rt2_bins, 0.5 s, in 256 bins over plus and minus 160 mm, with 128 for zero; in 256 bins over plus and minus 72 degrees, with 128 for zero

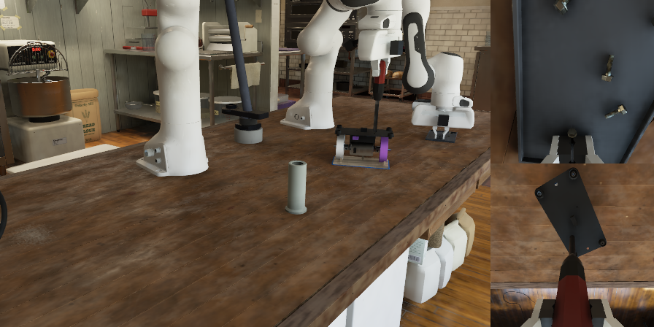R 461 12 272, 1 1 -100, 0 100 1, 27. L 513 449 15, 0 0 -100, 93 38 0, 2. Camera 974 -1153 396, -62 72 -30, 76 65 0

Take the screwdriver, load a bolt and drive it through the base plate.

0 128 128 126 128 128 128 255 128 128 128 128 128 128 242
